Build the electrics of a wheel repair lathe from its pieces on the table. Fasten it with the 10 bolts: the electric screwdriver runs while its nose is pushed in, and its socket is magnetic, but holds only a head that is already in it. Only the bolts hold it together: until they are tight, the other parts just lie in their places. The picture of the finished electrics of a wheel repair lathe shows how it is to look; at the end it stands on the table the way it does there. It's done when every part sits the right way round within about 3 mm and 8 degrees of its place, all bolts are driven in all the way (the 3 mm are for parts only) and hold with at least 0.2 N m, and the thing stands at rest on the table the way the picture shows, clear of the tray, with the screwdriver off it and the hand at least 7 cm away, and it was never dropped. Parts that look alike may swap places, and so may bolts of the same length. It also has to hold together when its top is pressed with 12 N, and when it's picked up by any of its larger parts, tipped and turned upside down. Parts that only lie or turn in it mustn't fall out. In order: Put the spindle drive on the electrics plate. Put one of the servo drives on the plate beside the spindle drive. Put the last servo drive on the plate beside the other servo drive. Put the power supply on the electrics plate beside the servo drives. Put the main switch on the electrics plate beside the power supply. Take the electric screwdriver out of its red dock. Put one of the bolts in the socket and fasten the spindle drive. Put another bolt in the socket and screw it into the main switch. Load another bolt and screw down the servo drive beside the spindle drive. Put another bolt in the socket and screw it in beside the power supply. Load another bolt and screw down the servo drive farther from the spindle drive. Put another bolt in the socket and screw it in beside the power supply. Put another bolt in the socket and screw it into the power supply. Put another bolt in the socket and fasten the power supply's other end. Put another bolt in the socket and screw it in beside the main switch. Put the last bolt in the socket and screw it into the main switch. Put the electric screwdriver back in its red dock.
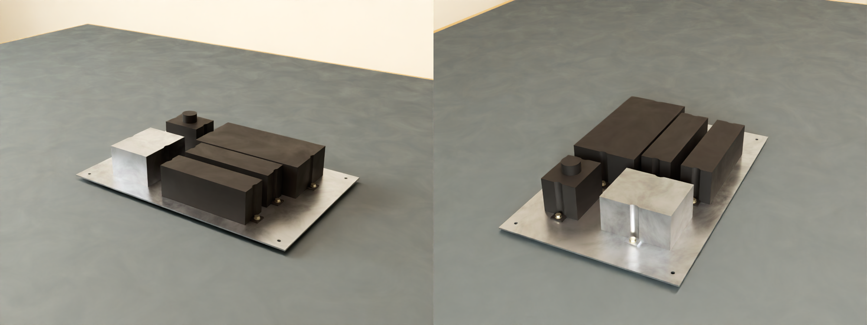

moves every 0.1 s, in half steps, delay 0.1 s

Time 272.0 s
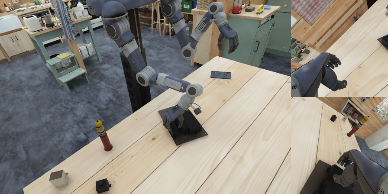C538 R519681410507600501402507480043t515518624i521576625m504576625r487577622l473579610e483634468 L606619496500600500447500585054t515488624i521419625m504419626r487418622l473416609e561633536

R492500505510488466500t500498500i500501500m500501500r500501500l500501500
R494506506509490472500t500493500i500507500m500508500r500508500l500507499
R497514505506492480500t500495500
R501520506503496488500
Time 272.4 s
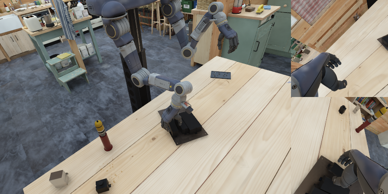C538 R518682411527596508408528474051t515514624i521580625m504580625r487580622l473582610e477636471 L605619497500600500447500585054t515488624i521419625m504419626r487418622l473416609e561633536

R504522505l500502500
R508516505
R511506505
R511500505
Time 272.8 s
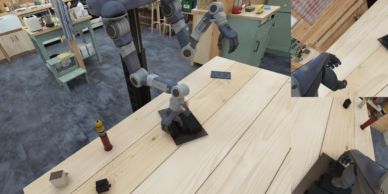C538 R520686412532594510410533473060t515509624i521584625m504585625r487585622l472587609e476637472 L606619496500600500447500585054t515488624i521419625m504419626r487418622l473416609e561633536

R511500505
R511500505
R508498503
R506498502
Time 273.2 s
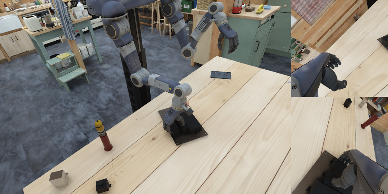C538 R523686412532594510410533473060t515509624i521585625m504585625r487585622l472587609e477636471 L606619496500600500447500585054t515488624i521419625m504419626r487418622l473416609e561633536

R505498503
hold
Rt500499500i500501500l500501500
R494496501
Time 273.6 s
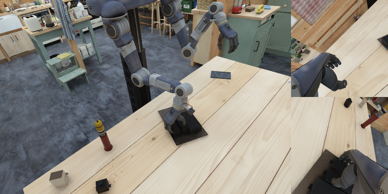C538 R524686413532594510410533473061t515509624i521585625m504585625r487585622l472587609e478636471 L606619496500600500447500585054t515488624i521419625m504419626r487418622l473416609e561633536

R488494500t500498500i500501500m500501500r500501500l500501500
R487476498t500493500i500506500m500507500r500507500l501503499
R489450498t500499500i500501500m500502500r500502500l500501500
R494442498t500492500i500508500m500508500r500508499l500507498
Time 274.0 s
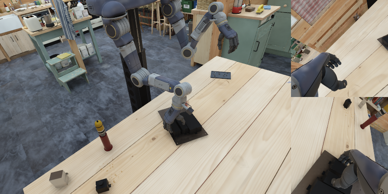C538 R522682412532594510410533473069t515505624i521589625m504589625r487589622l473590609e477636471 L606619496500600500447500585054t515488624i521419625m504419626r487418622l473416609e561633536

R496452499t500498500i500502500m500501500r500502499l500503500
R496464499t500491500i500509500m500508500r500509500l500507497
R496472499t500498500i500502500m500502500r500502500l500502499
R496480499t500494500i500505500m500506500r500506500l500505498
